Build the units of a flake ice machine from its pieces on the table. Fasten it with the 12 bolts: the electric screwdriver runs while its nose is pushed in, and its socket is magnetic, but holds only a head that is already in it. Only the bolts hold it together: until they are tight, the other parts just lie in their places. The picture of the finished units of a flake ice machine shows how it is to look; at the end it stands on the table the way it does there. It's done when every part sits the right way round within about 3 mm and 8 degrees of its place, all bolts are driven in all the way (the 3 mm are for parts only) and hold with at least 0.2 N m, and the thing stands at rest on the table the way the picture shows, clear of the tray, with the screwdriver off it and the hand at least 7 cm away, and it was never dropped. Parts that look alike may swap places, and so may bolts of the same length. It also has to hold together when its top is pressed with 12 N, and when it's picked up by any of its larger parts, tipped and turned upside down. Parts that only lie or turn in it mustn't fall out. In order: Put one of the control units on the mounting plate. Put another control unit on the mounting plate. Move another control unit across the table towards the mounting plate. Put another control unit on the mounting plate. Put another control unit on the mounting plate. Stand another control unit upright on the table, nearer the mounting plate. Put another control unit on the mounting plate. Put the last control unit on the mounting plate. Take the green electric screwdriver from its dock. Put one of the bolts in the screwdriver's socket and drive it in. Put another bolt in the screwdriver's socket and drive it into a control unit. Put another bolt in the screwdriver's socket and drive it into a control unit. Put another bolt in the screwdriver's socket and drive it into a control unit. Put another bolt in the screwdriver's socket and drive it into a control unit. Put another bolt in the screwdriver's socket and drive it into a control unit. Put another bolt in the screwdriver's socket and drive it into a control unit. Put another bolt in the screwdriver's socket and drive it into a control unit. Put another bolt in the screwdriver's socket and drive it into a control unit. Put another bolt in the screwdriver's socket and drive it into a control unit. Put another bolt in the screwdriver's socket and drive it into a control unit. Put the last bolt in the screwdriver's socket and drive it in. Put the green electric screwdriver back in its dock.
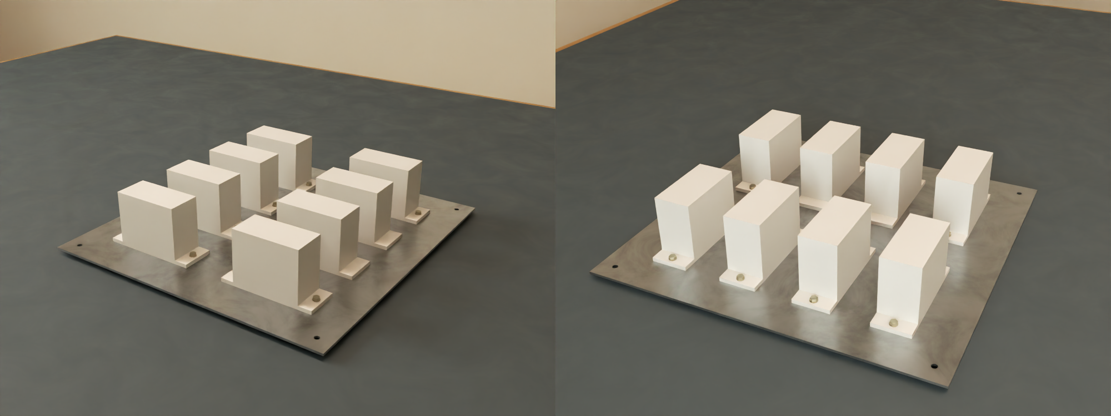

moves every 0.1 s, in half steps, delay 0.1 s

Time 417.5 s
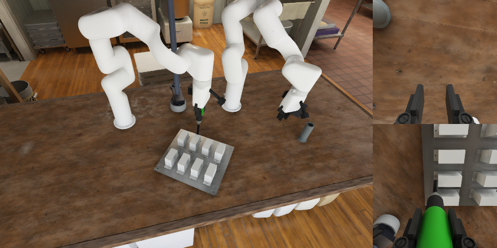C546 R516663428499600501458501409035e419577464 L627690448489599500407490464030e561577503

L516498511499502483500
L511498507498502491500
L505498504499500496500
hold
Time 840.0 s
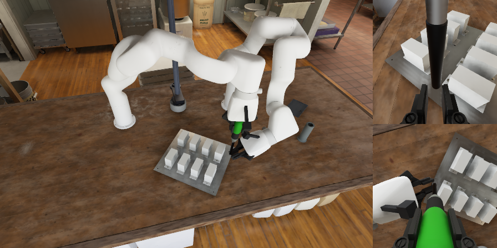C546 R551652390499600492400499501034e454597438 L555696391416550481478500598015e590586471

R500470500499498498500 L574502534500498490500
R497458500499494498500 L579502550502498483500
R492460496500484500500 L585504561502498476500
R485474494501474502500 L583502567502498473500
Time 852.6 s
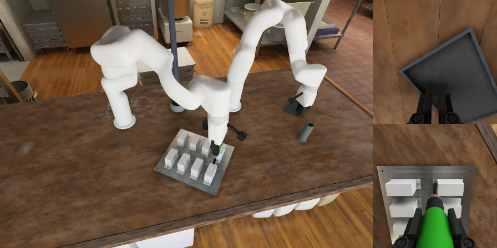C546 R532671384508600497458500409034e437587438 L672712487505600502474500597008e596580497

R501508502 L483502498
R498512501 L483502498
R498512501 L490500500
R500512500 L497496502
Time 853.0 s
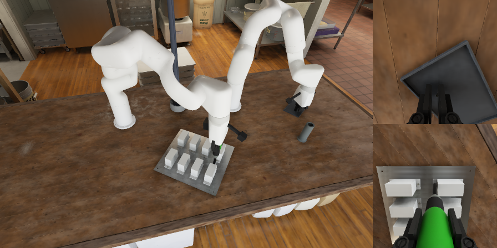C546 R533671384507600497457500409034e438587437 L669712487505600501474500597008e593580498

R499512498 L501486502
L507478502
R498512501 L512476506
R498512501 L515478509
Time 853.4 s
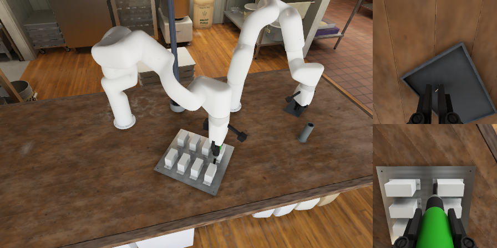C546 R532672384507600497457500409034e438588437 L669709487505600501474500597008e591579498

L515482509
R498512501 L511488507
hold
hold
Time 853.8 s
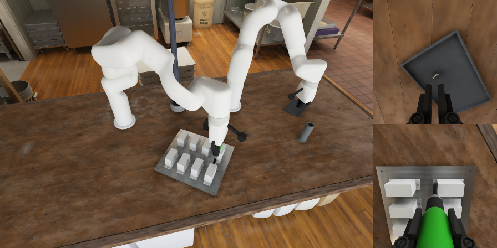C546 R532672384507600497457500410034e438587437 L672706489505600501474500597008e590578499

hold
hold
R497512500
hold
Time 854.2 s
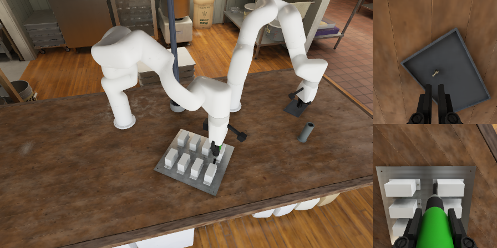C546 R532672384507600496457500409034e437587437 L672705489505600501474500597008e590578499

hold
R500514500
hold
hold
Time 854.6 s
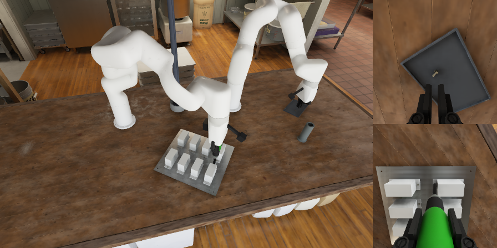C546 R532672384507600497457500409034e437587437 L672706489505600501474500597008e590578499

hold
hold
R497514500
hold
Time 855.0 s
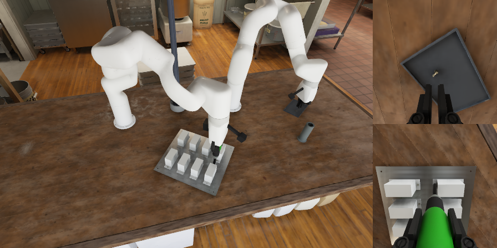C546 R532672384507600497458500409034e438588437 L672706489505600501474500597008e590578499

hold
hold
hold
R498514501
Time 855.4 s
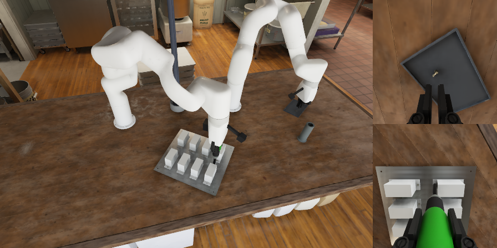C546 R532673384507600497458500409034e438587437 L672706489505600501474500597008e590578499

R500514500
hold
hold
R497514500
